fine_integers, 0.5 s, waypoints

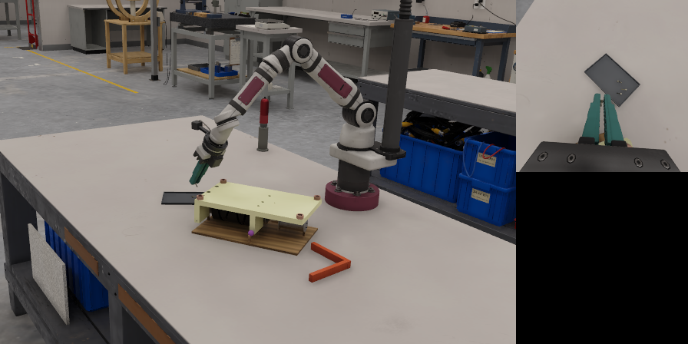R 459 -197 94, 9 -53 -84, -99 -17 0, 6. Camera 1306 1280 699, -56 -77 -32, -81 58 4
45877,-19657,9369,20715,-17470,6112,607

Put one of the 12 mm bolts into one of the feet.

50630,-10236,13451,16411,-13923,11041,0
